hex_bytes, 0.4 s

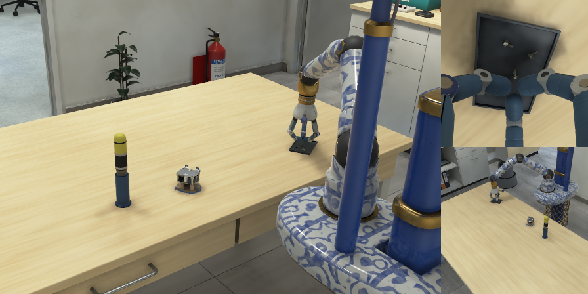R 326 859 1865, 0 100 0, -75 0 66, 9, tips 0 -12 133, 11 6 132, -11 6 132. Base. Camera 884, 1 43 90, 100 -3 0

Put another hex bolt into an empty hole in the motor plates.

8117FD8B28008026B3EE8800800800800800800800800800800800800
